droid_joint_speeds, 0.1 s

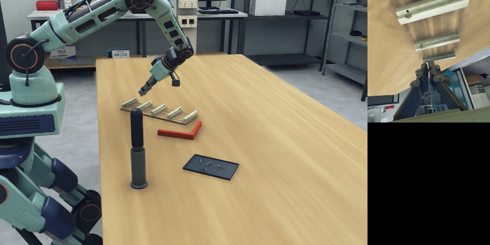R joints 6 57 39 92 8 57 58, 403 325 833, -48 48 -73, -66 -75 -5, 5. Torso joints 306. Base. Camera 230 -1149 1330, 21 89 -40, 97 -22 2

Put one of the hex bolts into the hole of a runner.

[-0.04, 0.13, -0.03, -0.05, -0.02, -0.05, -0.06, 1.00, 0.000, 0.000, 0.000, 0.00]
